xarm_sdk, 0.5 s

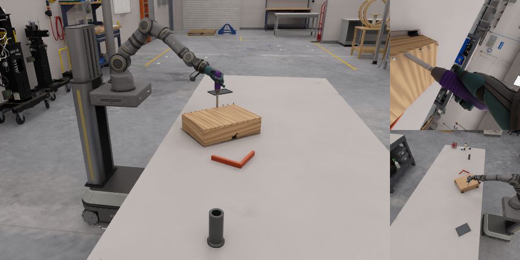R 657 -215 219, 43 -79 -44, 87 50 -5, 0, tips 55 81 66, 17 28 71, 3 22 57. Base. Camera 784 -1667 607, -16 90 -40, 99 17 -1
arm.set_servo_cartesian([656.7, -215.4, 218.6, -173.0, 63.6, 126.1])
arm.set_gripper_position(0)
arm.move_thumb(55.2, 80.6, 66.0)
arm.move_index(17.4, 28.0, 71.4)
arm.move_middle(3.4, 22.3, 57.0)
base.move(0.0, 0.0, 0.0)

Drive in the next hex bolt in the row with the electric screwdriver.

arm.set_servo_cartesian([656.9, -215.5, 226.5, -172.4, 63.7, 126.6])
arm.move_thumb(54.4, 79.9, 66.6)
arm.move_index(18.1, 27.8, 63.2)
arm.move_middle(4.3, 26.5, 49.6)
base.move(0.0, 0.2, 0.0)
